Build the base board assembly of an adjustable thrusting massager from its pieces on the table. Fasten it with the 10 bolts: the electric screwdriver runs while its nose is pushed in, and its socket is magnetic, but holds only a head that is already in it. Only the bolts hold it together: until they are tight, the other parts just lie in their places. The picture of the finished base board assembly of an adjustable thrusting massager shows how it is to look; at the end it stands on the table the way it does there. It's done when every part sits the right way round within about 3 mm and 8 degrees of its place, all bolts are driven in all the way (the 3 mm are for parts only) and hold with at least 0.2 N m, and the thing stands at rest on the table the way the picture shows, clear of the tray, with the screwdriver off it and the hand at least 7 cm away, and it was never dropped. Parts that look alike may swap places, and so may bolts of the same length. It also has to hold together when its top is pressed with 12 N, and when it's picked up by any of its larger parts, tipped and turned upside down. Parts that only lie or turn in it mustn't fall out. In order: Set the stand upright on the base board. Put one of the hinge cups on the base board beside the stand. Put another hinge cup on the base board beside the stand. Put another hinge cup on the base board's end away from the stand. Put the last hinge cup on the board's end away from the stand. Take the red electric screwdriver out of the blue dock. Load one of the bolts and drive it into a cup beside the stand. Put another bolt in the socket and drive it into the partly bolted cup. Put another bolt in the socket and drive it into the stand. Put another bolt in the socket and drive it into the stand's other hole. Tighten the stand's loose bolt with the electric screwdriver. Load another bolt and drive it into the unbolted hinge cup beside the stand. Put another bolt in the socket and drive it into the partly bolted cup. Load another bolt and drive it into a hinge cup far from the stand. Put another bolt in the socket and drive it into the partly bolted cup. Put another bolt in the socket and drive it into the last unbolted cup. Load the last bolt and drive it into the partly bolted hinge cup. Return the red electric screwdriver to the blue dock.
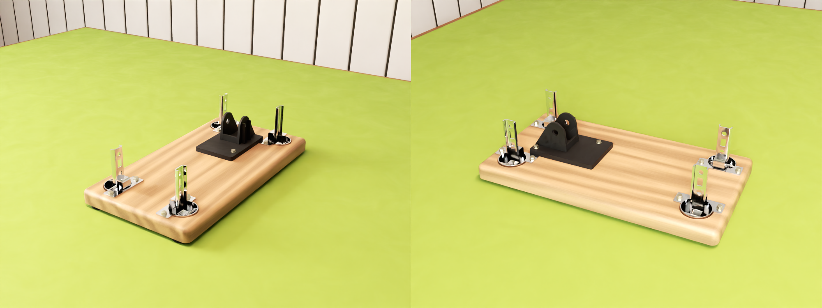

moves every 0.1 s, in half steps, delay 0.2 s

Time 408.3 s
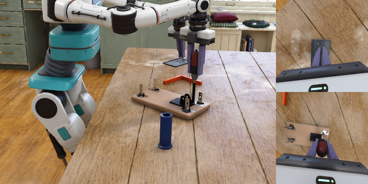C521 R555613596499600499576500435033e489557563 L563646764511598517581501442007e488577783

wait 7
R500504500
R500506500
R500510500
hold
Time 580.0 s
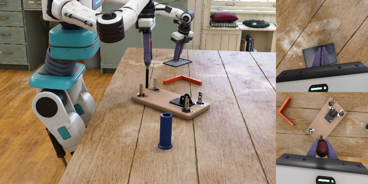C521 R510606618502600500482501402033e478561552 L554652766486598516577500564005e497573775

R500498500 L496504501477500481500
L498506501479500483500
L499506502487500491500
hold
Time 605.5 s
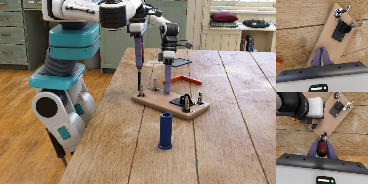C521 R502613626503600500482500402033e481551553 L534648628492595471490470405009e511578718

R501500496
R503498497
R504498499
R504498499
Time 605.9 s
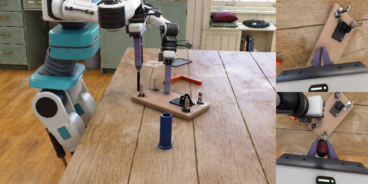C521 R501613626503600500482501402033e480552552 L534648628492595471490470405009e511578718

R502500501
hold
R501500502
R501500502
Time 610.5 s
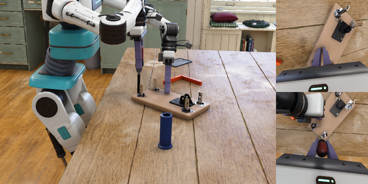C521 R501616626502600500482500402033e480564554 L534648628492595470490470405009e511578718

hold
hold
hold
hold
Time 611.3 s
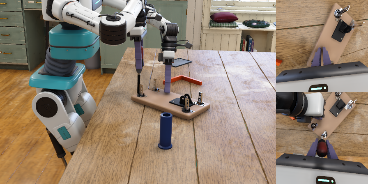C521 R501616626502600500482500402033e480564554 L534648628492595470490470405009e511578718

hold
hold
hold
hold
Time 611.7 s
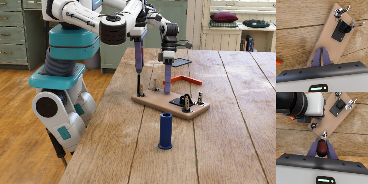C521 R501617626502600500482500402033e480564554 L534648628492595470490470405009e511578718

R502510499
hold
hold
hold
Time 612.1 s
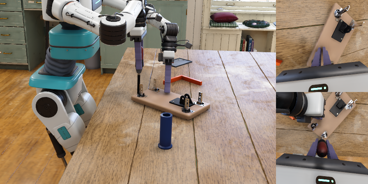C521 R501617626502600500483500401033e480564554 L534648628492595470490470405009e511578718

hold
hold
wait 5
Re493570514
hold
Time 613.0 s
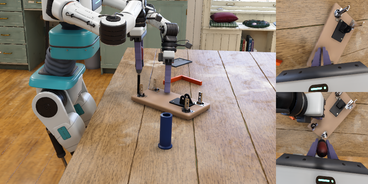C521 R501617626502600500482500402033e480564554 L534648628492595470490470405009e511578718

hold
hold
hold
hold
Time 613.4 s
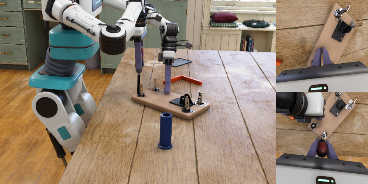C521 R501617626502600500483500402033e480573556 L534648628492595470490470405009e511578718

hold
hold
hold
hold
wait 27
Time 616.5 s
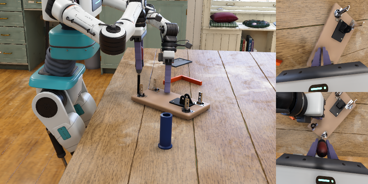C521 R501617626502600500482500402033e480573556 L534648628492595470490470405009e511578718

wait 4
R501502498
R501494498e498486494
R499482498e502470493
R500470500e507458494
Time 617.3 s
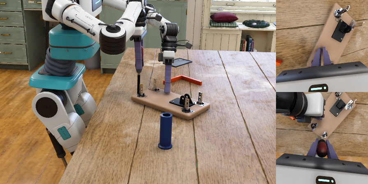C521 R501616626502600500482501402033e480572556 L534648628492595470490470405009e511578718

R500470500
R500486500
hold
hold
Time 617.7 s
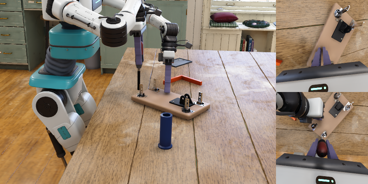C521 R501611626503600500482501402033e481566555 L534648628492595470490470405009e511577717

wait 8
R500494500e501488498 L498502501
R502486499 L498492501
R502472499e503468497 L499476502
R500454500e505450497 L501458504500498500500
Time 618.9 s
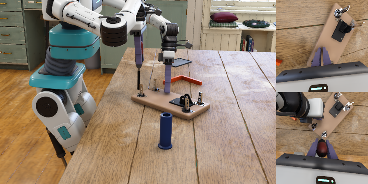C521 R501611626503600500482501402033e481564555 L534648628492595471490470405009e511577718

R501444502e506438498 L503456520502492501500
R501442504e502432501 L507466544507486504500
R506446517e509430512 L512478569510478508500
R512456538e523440531 L514494592515470509500
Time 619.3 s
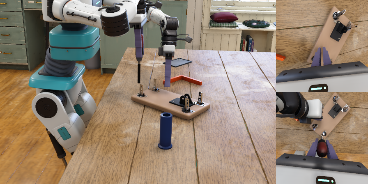C521 R502602626503600500482501402033e482555554 L534641630492595471493471405009e512575720

R520470561e534448551 L517504603517466508500
R528478577 L521502604517466508500
R529484588 L521502604517466508500
R528488592e545478583 L519502605516464506500
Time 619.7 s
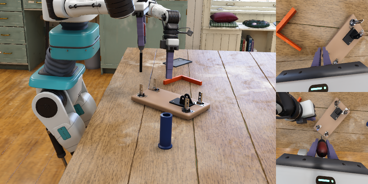C521 R504592634502600500482500402033e487541561 L537638649492597479515481403009e514572732

R528488592 L519502605518464506500
R529488594501502498500 L521500604518466504500
R530486591 L521500604517464502500
R530484589 L520500607517464502500
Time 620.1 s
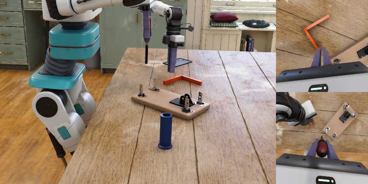C521 R511589654502600500482500402033e497536580 L541638673492599489542494409009e512569745

R523486573 L520500608517464502500
R515490548 L521500606516464500500
R508494525 L521500604518466497500
R503498510 L519500605518466497500
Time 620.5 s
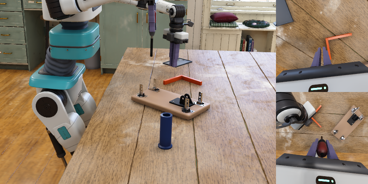C521 R517587673502600499481500402033e501533600 L545638697492600499566505425009e509567757

L517502605517464495500
L517502605517464495500
L517502605517466495500
L521502604519466493500
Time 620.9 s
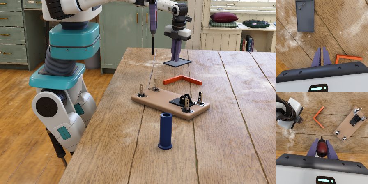C521 R518586676503600500481501402033e501533603 L548638720493599510584511447009e505565767

R500498500 L521502604518466491500
L519502603518466489500
L519502603518466489500
L519502603517466487500
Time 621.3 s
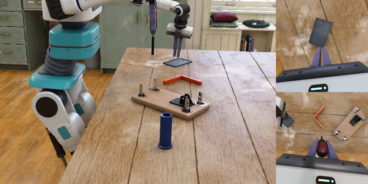C521 R518586676503600500481501402033e501533603 L552638743494597521595512473009e501563773

L518504599515470488500
L517506589514474490500
L513516567512478491500
L508528537507488494500
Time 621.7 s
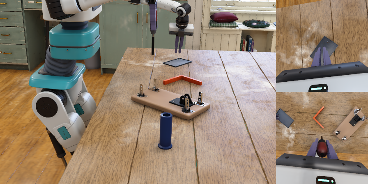C521 R518586676503600500481501402033e501533603 L556639765495595532600505499009e497563778

L503530518503496497500
L502522506
L501514502
hold
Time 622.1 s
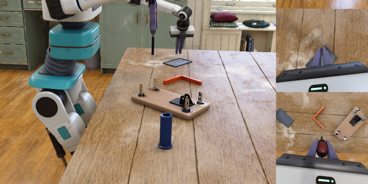C521 R518586676503600500481501402033e501533603 L558644775495593537599501511009e497565778

hold
hold
hold
hold
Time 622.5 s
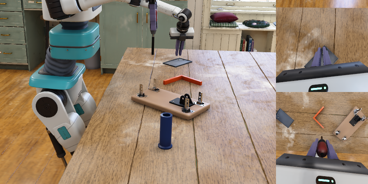C521 R518586676503600500481501402033e501533603 L558646775496593537599500510009e497566777

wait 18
L500500500502498499500
L499504498504498501500
L501510498509496502500
L502516499511494501500
L502518499511496501500
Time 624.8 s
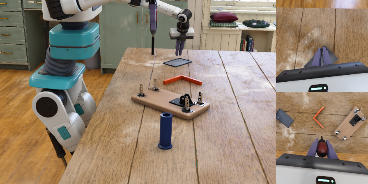C521 R518586676503600500481501402033e501533603 L558646775495592538599500511009e498566776

L501518502508498500500
L501514502
L500510500
L500506500500500500500
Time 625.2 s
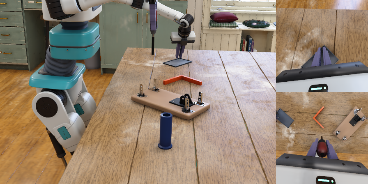C521 R518586676503600500481501402033e501533603 L559650775493589545599500515009e501569772

hold
hold
L500498500500500500503
L500498500500500500503
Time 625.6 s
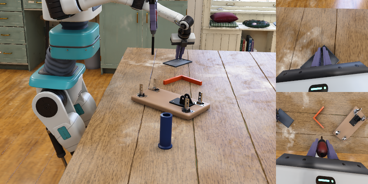C521 R518586676503600500481501402033e501533603 L559651775493589545599500515009e501569771

L500500500500500500503
L500500500500500500495
hold
hold
hold
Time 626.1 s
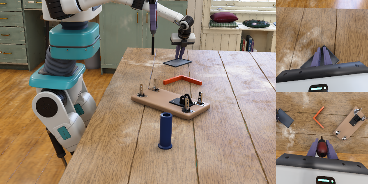C521 R518586676503600500481501402033e501533603 L559651775493589545599500515012e501569771

hold
L499500498498500501500
L501500496494500500500
L500500492489500499500
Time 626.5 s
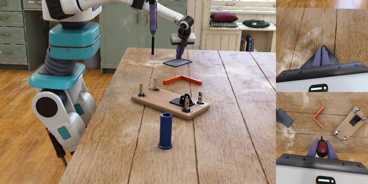C521 R518586676503600500481501402033e501533603 L559651775493589545599500515004e501569771

L500502485481500497500
L499504482474500496500
L497504482472500495500
L498504484470500495500
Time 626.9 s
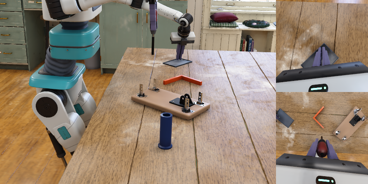C521 R518586676503600500481501402033e501533603 L559651773494594535599501515004e499569774

L499504490466500496500
L500504494464500495500
L499504498467500494500
L499506502474500496500
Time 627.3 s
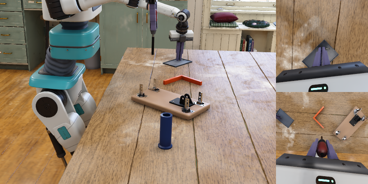C521 R518586676503600500481501402033e501533603 L558652770498599511599501514004e494568780

L501506504485500500500
hold
L501504502
L500504500502500499495
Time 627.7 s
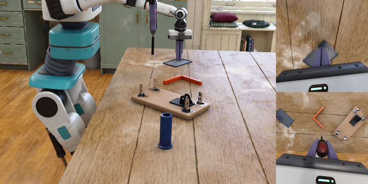C521 R518586676503600500481501402033e501533603 L559653770500600495599501514004e489569784

hold
hold
hold
hold
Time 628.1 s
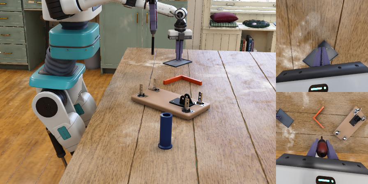C521 R518586676503600500481501402033e501533603 L559653770500600495599501514004e489569784

hold
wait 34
R500504500 L500498500500500500500
R500510500 L498488501
R499518498 L495472487496500501500
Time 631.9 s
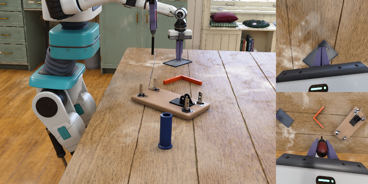C521 R518586676503600500481501402033e501533603 L559653770500600495599501514002e489569784

R499524498 L488464470488502503500
R500520500 L476470446476506504500
R500512500 L464480427466508505500
R500506500 L458486410458510507500
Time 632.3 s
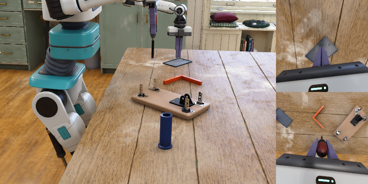C521 R518591676503600500481501402033e502535602 L557647765499599489599503513002e488567786

L456486402454510508500
L456486402454510506500
L454486402453508504500
L453484401453508504500
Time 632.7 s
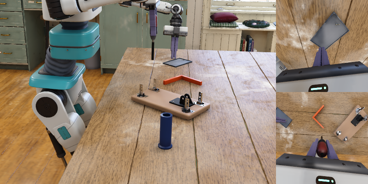C521 R518592676503600500481501402033e502536602 L547644745493591459599510503002e484568789

L454482402453510502500e483516506
L454482402453508502500
L453484401453506502500
L455484400453506502500
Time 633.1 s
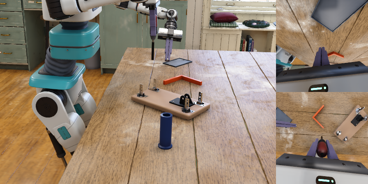C521 R518592676503600500481501402033e502536602 L537640723487571431599511493002e479572791

L457482406452506500500
L457482408452506500500
L455482408452504500500
L458482412456502499500
